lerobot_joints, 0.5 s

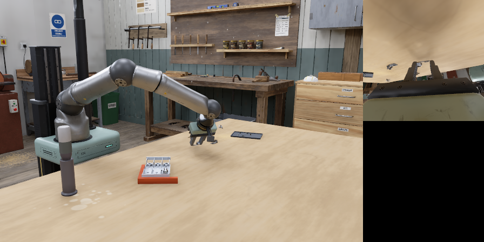R joints 5 64 52 80 -11 70 -110, 477 333 30, -55 33 -77, -51 -86 0, 33. Torso joints 417. Base. Camera 1280 -787 430, -61 77 -22, 78 62 0
{"j1.pos": 4.8, "j2.pos": 64.5, "j3.pos": 52.2, "j4.pos": 79.8, "j5.pos": -10.9, "j6.pos": 70.1, "j7.pos": -110.4, "grip.pos": 30, "t1.pos": 417.5, "forward.pos": 0.0, "left.pos": 0.0, "turn_left.pos": 0.0}

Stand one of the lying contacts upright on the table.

{"j1.pos": 4.7, "j2.pos": 64.9, "j3.pos": 51.9, "j4.pos": 79.8, "j5.pos": -11.2, "j6.pos": 69.7, "j7.pos": -110.6, "grip.pos": 28, "t1.pos": 417.5, "forward.pos": 0.0, "left.pos": -0.2, "turn_left.pos": 0.0}
